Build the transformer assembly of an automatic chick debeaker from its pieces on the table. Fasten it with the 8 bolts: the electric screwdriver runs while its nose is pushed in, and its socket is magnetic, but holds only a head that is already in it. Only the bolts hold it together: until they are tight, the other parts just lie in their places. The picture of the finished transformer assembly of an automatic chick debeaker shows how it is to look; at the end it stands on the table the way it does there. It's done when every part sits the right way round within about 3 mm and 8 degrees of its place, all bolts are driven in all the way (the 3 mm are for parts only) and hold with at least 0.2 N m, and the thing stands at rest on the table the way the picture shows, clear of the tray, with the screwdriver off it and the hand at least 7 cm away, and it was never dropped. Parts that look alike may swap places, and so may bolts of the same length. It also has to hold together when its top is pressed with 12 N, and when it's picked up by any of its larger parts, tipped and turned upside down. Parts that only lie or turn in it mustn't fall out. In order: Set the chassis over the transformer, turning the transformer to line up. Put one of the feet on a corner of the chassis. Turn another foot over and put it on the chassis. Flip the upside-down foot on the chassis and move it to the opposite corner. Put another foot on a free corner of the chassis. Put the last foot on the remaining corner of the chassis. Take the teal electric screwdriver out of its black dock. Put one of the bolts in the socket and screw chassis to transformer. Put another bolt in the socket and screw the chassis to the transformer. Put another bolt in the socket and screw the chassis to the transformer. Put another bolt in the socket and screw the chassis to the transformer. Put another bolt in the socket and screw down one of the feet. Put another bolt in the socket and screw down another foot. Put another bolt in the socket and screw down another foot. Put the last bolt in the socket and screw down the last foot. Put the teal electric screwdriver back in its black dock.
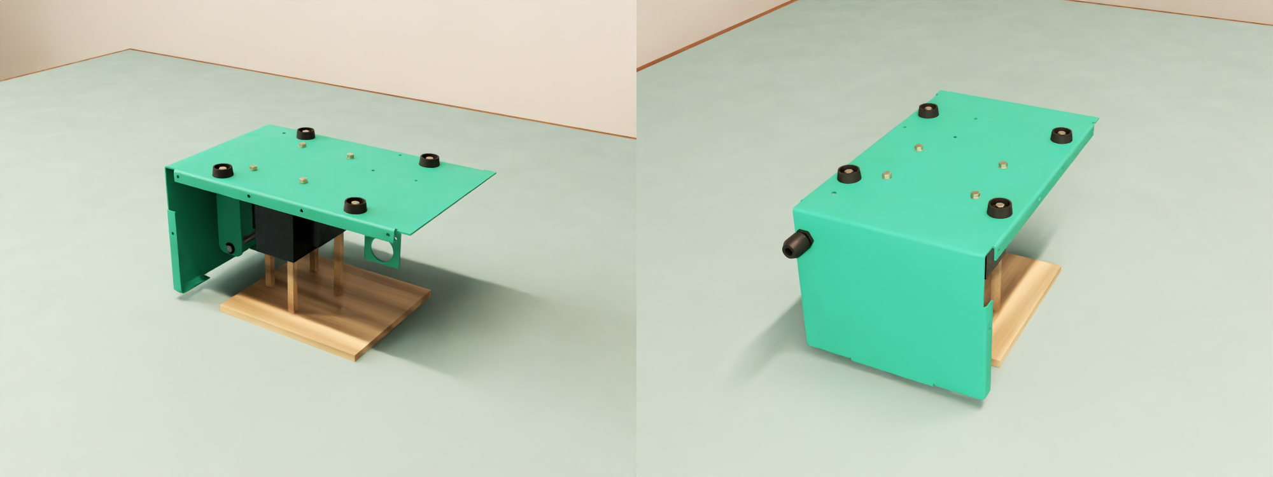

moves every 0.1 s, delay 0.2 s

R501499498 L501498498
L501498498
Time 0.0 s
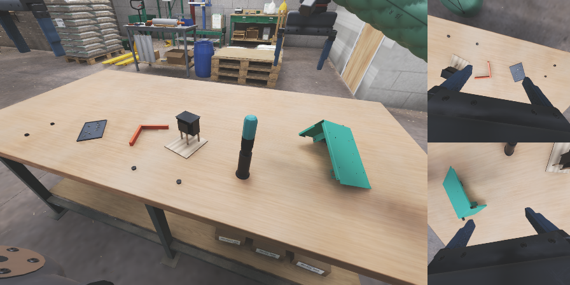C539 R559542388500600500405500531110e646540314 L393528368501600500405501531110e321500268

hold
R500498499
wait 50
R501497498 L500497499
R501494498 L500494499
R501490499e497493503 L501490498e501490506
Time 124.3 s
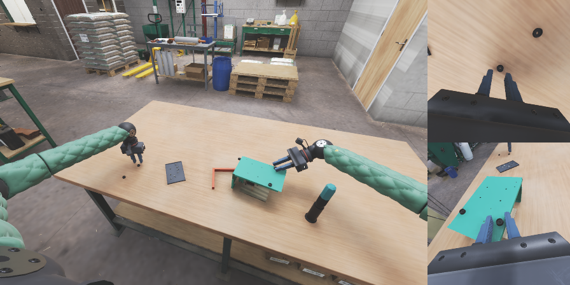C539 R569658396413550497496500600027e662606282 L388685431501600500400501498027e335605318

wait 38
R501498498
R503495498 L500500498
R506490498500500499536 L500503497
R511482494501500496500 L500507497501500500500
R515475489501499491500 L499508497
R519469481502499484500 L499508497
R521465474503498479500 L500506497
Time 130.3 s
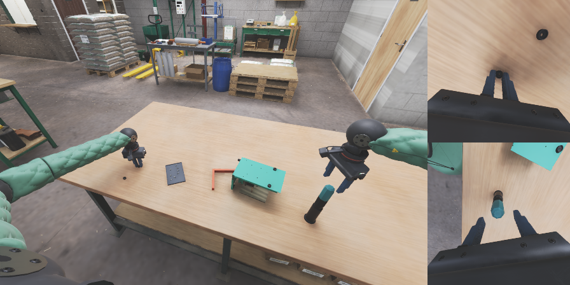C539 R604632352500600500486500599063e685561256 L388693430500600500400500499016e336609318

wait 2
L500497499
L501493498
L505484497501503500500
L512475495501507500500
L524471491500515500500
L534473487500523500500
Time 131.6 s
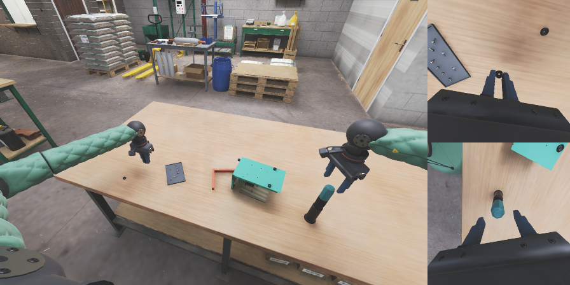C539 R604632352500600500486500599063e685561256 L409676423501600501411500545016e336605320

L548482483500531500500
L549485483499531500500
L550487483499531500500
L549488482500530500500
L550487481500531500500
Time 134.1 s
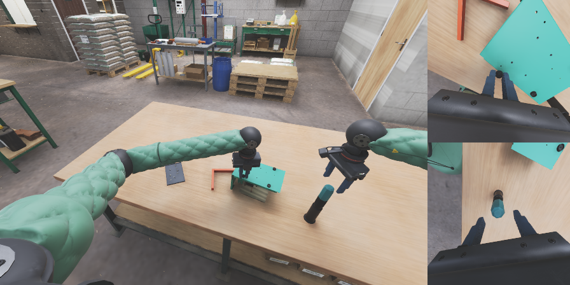C539 R603632351500600500486500599063e684561255 L531659382499600499600501502016e407621364

hold
hold
hold
hold
hold
L498499501
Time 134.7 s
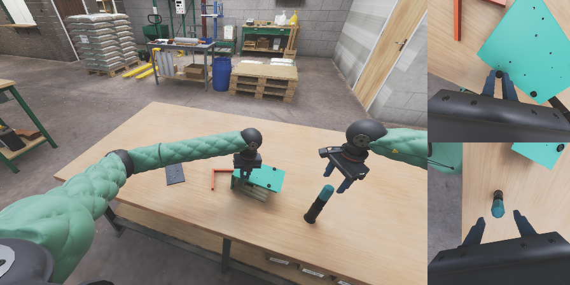C539 R603632351500600500486500599063e684561255 L531660382500600499600500502016e407622364

L497499503501500500500
L497499505
L497500506
L497502505
L497503503
L498503501
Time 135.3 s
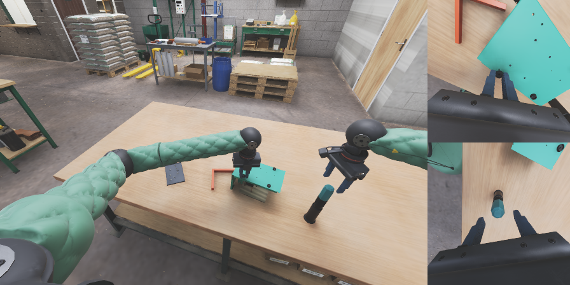C539 R603632351500600500486500599063e684561255 L530661384500600500600500502016e407621364

hold
L499500499
L499499499500500500511
hold
hold
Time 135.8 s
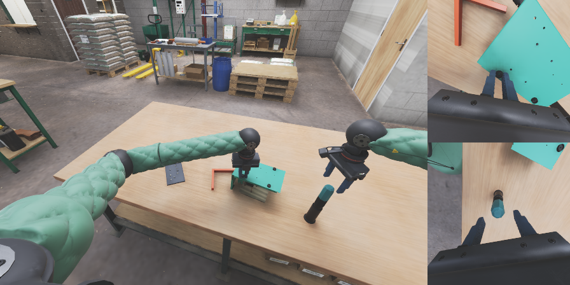C539 R603632351500600500486500599063e684561255 L530662385500600500600501502016e406622364

hold
hold
hold
hold
hold
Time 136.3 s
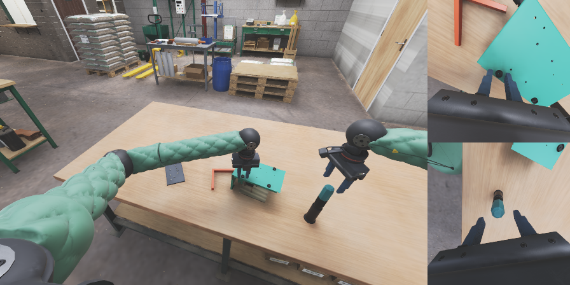C539 R603632351500600500486500599063e684561255 L530662385499600500600501502027e406622364

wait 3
L499498499
L499494499
L497490499
L491486500500498500500
L482486502500495500500
L468492505500491500500
L457500506500488500500
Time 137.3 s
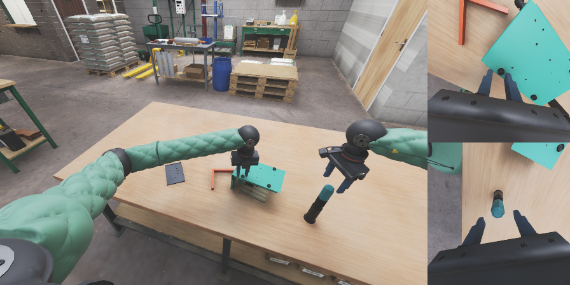C539 R603632351500600500486500599063e684561255 L526657385499600500600501505027e403620364

L449505508500486500500
L446508508500485500500
L447510507500485500500
L447509508500485500500
L449508508500485500500
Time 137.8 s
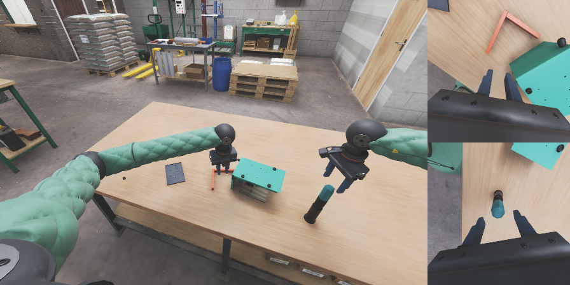C539 R604632351500600500486500599063e685561255 L501661389500600500595500530027e380618354

L448509508500484500500
L449508507500485500500
L447507506500485501500
L448507506500485500500
L449508507500485500500
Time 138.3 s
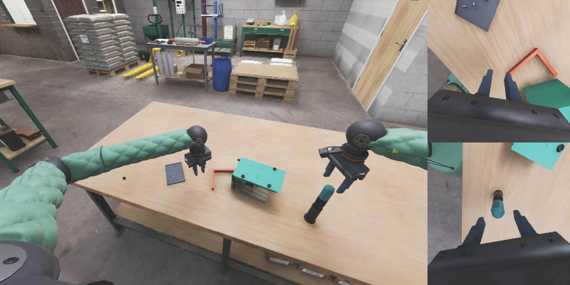C539 R604632352500600500486500599063e685561255 L474665394499600500583501556027e358612342

L448509508500485500500
L447510507500485500500
L447509507500485500500
L447509508500484501500
L448509507500484501500
